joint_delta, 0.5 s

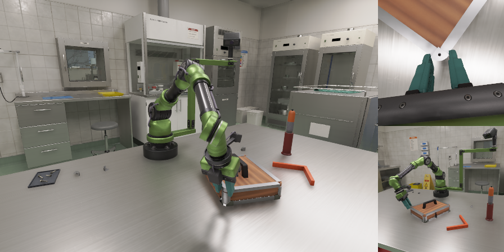R joints 2 51 -25 74 10 96 6, 475 -62 61, -14 40 -90, 94 33 1, 27. Camera 826 -476 386, -76 60 -25, 62 79 1

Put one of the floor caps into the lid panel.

R500500500500500500500511
